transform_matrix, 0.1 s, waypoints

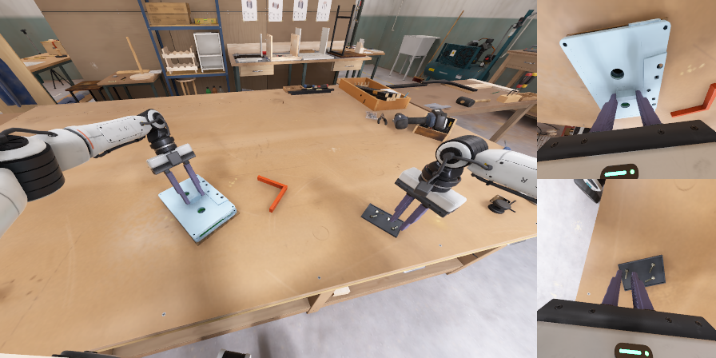R 515 -349 45, 0 0 -100, 85 53 0, 22. L 523 317 57, -30 -39 -87, 81 -59 -1, 43. Base. Camera 152 11 518, 72 10 -68, 13 -99 0
right matrix: -0.534 0.846 -0.003 0.515 0.846 0.534 -0.001 -0.349 0.001 -0.003 -1.000 0.045; gripper: 0.022
left matrix: 0.508 0.808 -0.300 0.523 0.705 -0.590 -0.395 0.317 -0.496 -0.011 -0.868 0.057; gripper: 0.043
base: 0.000 0.000 0.000

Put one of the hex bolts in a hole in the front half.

right matrix: -0.534 0.845 -0.004 0.514 0.845 0.534 -0.002 -0.349 0.001 -0.004 -1.000 0.045
left matrix: 0.506 0.808 -0.300 0.522 0.698 -0.589 -0.408 0.316 -0.506 -0.003 -0.862 0.056; gripper: 0.033
base: 0.000 0.000 0.001
